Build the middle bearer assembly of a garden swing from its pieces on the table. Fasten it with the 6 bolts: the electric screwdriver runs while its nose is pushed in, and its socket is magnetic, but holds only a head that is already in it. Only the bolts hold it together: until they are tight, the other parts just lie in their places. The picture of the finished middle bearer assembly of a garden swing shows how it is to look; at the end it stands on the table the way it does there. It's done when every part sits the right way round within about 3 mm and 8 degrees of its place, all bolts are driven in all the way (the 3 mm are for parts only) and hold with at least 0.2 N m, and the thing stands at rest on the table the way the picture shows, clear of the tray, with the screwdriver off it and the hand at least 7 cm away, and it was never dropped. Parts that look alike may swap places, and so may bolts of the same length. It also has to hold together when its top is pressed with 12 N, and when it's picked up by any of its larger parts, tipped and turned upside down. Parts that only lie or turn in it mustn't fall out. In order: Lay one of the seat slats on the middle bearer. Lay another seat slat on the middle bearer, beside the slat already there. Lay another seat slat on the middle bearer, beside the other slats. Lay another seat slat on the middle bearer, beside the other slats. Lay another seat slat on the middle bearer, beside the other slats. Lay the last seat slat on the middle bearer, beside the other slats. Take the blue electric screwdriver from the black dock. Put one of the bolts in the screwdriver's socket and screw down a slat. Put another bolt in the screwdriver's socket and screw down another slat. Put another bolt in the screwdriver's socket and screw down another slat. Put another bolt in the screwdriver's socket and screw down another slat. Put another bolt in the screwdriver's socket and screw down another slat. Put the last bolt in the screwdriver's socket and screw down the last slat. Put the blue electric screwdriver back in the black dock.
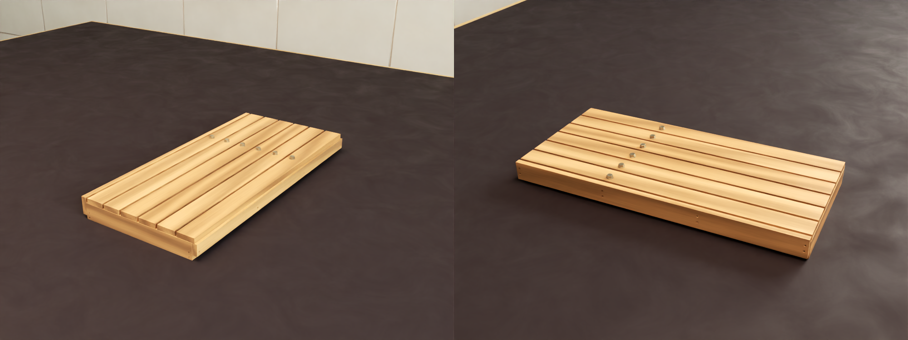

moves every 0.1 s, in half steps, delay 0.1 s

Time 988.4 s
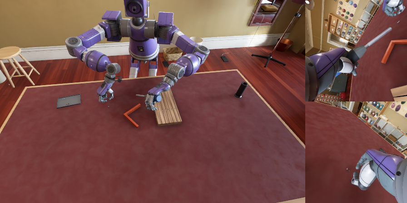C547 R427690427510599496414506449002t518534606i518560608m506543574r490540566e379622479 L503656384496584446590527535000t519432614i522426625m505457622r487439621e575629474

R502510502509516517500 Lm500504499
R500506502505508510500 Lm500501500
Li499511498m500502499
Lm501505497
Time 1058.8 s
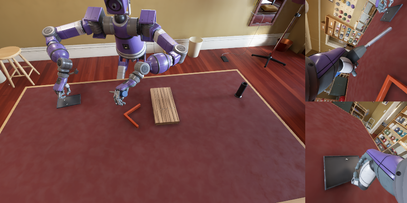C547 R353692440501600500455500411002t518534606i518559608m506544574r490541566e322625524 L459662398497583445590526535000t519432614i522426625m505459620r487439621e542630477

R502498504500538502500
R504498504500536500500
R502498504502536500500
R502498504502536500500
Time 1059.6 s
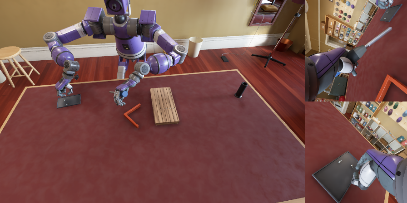C547 R354692441501600499414500450002t518534606i518559608m506544574r490541566e327629513 L459662398497583445590526535000t519432614i522426625m505458621r487439621e542631477

R502498502502536502500
R502498502500536502500
R502498504500538500500
R500498504500536500500
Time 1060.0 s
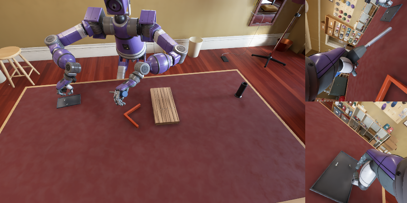C547 R354691442500600499403500476002t518534606i518559608m506544574r490541566e331632507 L459662398497583445590526535000t519432614i522426625m505458621r487439621e542631477

R500498504500536500500
R502500504502534500500e516502477
R504500502502530500500
R502498500500520500500e509496485
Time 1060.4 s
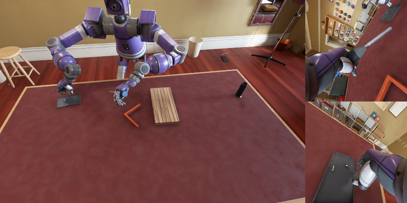C547 R355691443501600500400501503002t518534606i518559608m506544574r490541566e335633502 L459662398497583445590526535000t519432614i522426625m505458621r487439621e542631477

hold
R500500500500502500500
R500500500
hold
hold
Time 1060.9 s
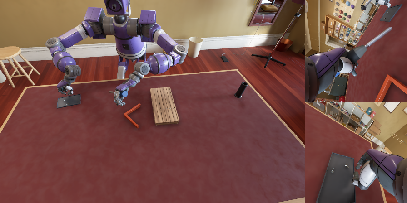C547 R355691443501600500400501509002t518534606i518559608m506544574r490541566e336633500 L459662398497583445590526535000t519432614i522426625m505458621r487439621e542631477

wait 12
R494502494
R487506483500496500500
R482512475500494500500
R482516471498494500500
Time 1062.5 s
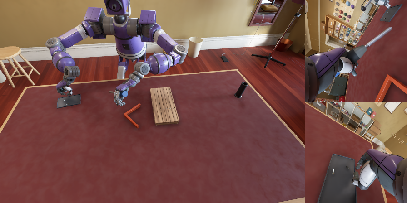C547 R353692441501600500400501508002t518534606i518559608m506544574r490541566e336633500 L459662398497583445590526535000t519432614i522426625m505458621r487439621e542631477

R486520477
R495524488500498500500
R500522496
R500516500
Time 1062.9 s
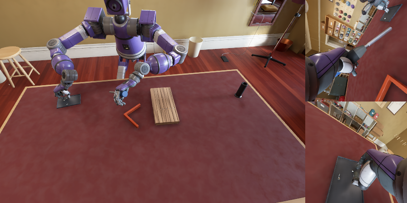C547 R351696436501600500400501505002t518534606i518559608m506544574r490541566e338634498 L459662398497583445590526535000t519432614i522426625m505458621r487439621e542631477

R500512502
R500510502
R500508502i500501500
hold
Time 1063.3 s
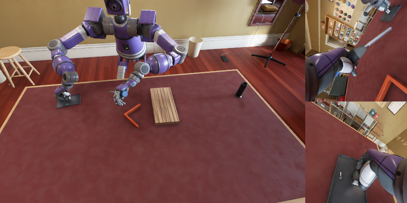C547 R350699436501600499400501505002t518534606i519559607m506544574r490541566e338636498 L459662398497583445590526535000t519432614i522426625m505458621r487439621e542631477

Ri499501501
Rt500502500i500499501
Ri500499500
Rt500504498i500497499m500500497r500500498
Rt501505497i501496498r500500497
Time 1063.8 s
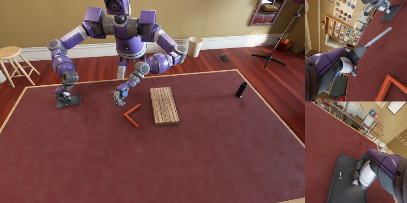C547 R350699436500600499400500505000t518536606i519559606m506544574r490541566e338636498 L459662398497583445590526535000t519432614i522426625m505458621r487439621e542631477

Rm500500497
Rt500503499i500497500m500500497r500500497
Rm500500497r500500497
Rt500502500m500500497
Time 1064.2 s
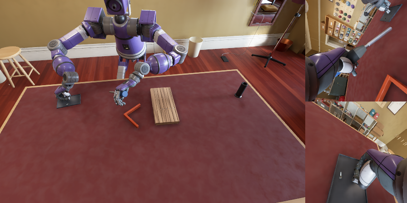C547 R350699436501600499400501505000t518540604i519555605m506544569r490541562e338636499 L459662398497583445590526535000t519432614i522426625m505458621r487439621e542631477

Rt500503499i500498500m500500497r500500497
Rt500502500i500499501m500500497
Rt500501500i500500501m500500497r500501498
Rt500499501i500501502m500501499
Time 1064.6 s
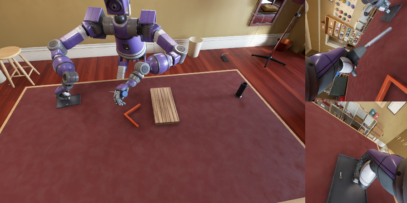C547 R350699436501600499400501505000t518540605i519555605m506544566r490541558e338636498 L459662398497583445590526535000t519432614i522426625m505458621r487439621e542631477

Rt500502499i500499500r500501500
R500506500t500503499i500497500r500501500
Rt500504498m500500499r500501499
hold
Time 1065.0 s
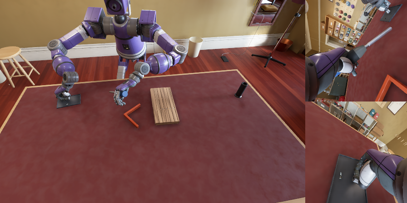C547 R350699436500600499400501505000t518540605i519554605m506545565r490542558e338636499 L459662398497583445590526535000t519432614i522426625m505458621r487439621e542631477

Ri500497499m500500498r500501498
hold
R502506500
R502504500
R502500500
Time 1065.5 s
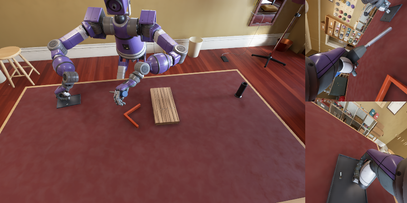C547 R350699436500600499400500505000t518540605i519554605m506545563r490543556e338636498 L459662398497583445590526535000t519432614i522426625m505458621r487439621e542631477

R500496500
R500490500
R498482500i501496499
R498478500t501503499e496484498
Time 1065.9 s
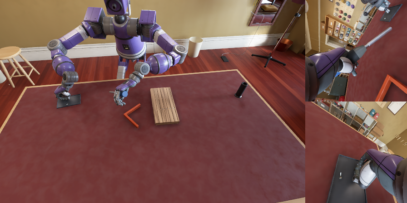C547 R351698436501600500400501505000t518541604i519554606m506545563r490543556e338636498 L459662398497583445590526535000t519432614i522426625m505458621r487439621e542631477

R500476500t501504499
R500480500i501496498
Rt500505498
Ri500495497
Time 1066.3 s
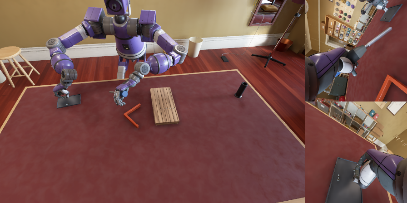C547 R350693436501600499400501505000t518541605i520554607m506545563r490543556e337633498 L459662398497583445590526535000t519432614i522426625m505458621r487439621e542631477

hold
hold
R500500502
R504494502498498500500
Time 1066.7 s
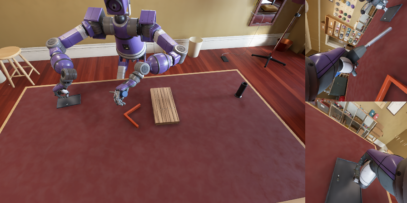C547 R350693436501600500400501505000t517541605i519554607m506545563r490543556e337633498 L459662398497583445590526535000t519432614i522426625m505458621r487439621e542631477

R512484501496496498500
R534482501494488494500
R560486500487480489500 Li499510499
R578486500483476487500
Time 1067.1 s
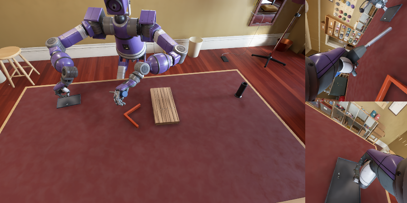C547 R354691436503600497400503501000t517541605i519554607m506545563r490543556e336632499 L459662398497583445590526535000t519432614i522426625m505458621r487439621e542631477

R587484504481474487500e500500502
R590484503479472486500 Li499511498m500506496
R590486501479472486500
R586488502477474488500 Lm500506497
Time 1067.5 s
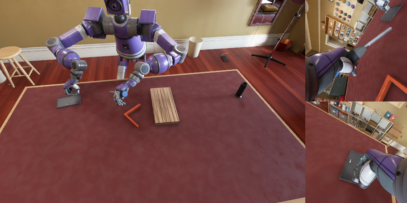C547 R373687436514598484403511480000t517541605i519554607m506545563r490543556e336633500 L459662398497583444590526535000t519432614i521426625m505458621r487439621e542630477

R588486501475474490500t501504498e509508491 Lm500505498
R588486503475472490500
R588486503475474490500
R589488505475474492500e521518482
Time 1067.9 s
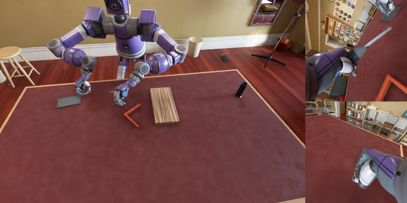C547 R393684436527592471410513458000t518541605i519554607m506545563r490543556e338635498 L459662398497583445590526535000t519432614i521426625m505458621r487439621e542630477

R582488502473476494500
R580486502471476494500
R581486504471476494500e527518482
R577488504473480494500
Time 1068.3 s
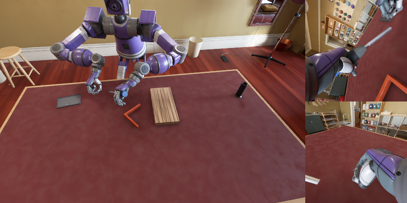C547 R413680436538583459421506440000t518541605i519554607m506545563r490543556e344640494 L459662398497583445590526535000t519432614i521426625m505458621r487439621e542630477

R570488503475482494500
R554490498484488497500
R533490491492494499500e523500482
R517492491i501494496
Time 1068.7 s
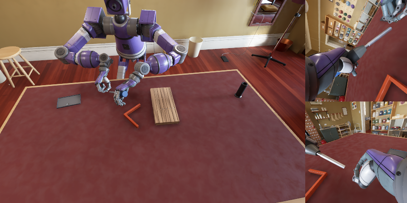C547 R428677436546574451429498429000t518541605i519554607m506545563r490543556e350644490 L459662398497583445590526535000t519432614i521426625m505458621r487439621e542630477

hold
hold
hold
hold
hold
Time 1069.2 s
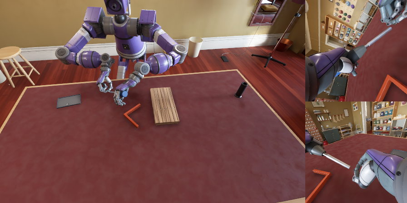C547 R430676435547573451430497429000t518541605i519554607m506545563r490543556e352643488 L459662398497583445590526535000t519432614i521426625m505458621r487439621e542630477

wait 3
Rt500504499
hold
hold
R502498498
R505498490
R507496485
R507496487
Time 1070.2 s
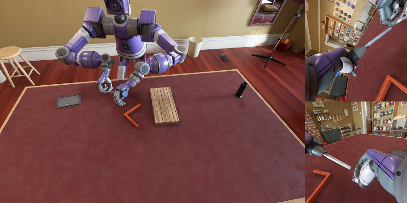C547 R431676433547573451430497429000t518541606i519554607m506545563r490543556e353643488 L459662398497583445590526535000t519432614i521426625m505458621r487439621e542630477

R507496491
R506496496
R504496498
Lt502480485
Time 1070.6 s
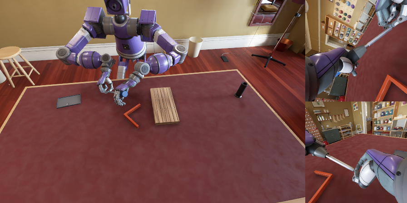C547 R432675432547573451430497429000t518541606i519554607m506545563r490543556e354643487 L459662398497583445590526535000t519432614i521426625m505458621r487439621e542630477

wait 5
R500500500
R500502502
R498504502
R500502502500500502500
